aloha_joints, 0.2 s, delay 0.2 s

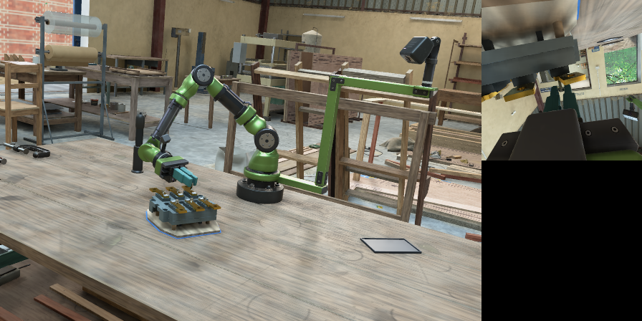R joints 57 47 20 108 17 101 1, 344 -53 110, 16 97 -20, -98 17 3, 11. Camera 1481 820 532, -83 -51 -23, -54 83 10
[0.991, 0.822, 0.351, 1.879, 0.304, 1.764, 0.019, 0.11]

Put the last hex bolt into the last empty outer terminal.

[0.937, 0.820, 0.287, 1.878, 0.323, 1.792, -0.025, 0.00]
